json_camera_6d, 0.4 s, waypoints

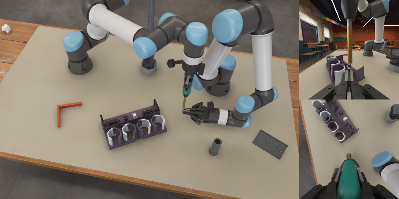R 165 -71 1169, 0 58 82, 27 -78 56, 36. L 186 58 1340, -98 -16 11, 19 -79 58, 2. Camera 2011, 0 -59 -81
{"right": {"position": [0.165, -0.071, 1.169], "rotation": [-0.962, -0.221, 0.161, 0.273, -0.785, 0.557], "gripper": 0.036}, "left": {"position": [0.186, 0.058, 1.340], "rotation": [0.004, -0.588, -0.809, 0.194, -0.793, 0.578], "gripper": 0.002}}

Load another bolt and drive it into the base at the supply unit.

{"right": {"position": [0.165, -0.066, 1.175], "rotation": [-0.962, -0.224, 0.156, 0.273, -0.778, 0.565], "gripper": 0.026}, "left": {"position": [0.186, 0.058, 1.339], "rotation": [0.004, -0.588, -0.809, 0.194, -0.793, 0.578], "gripper": 0.000}}
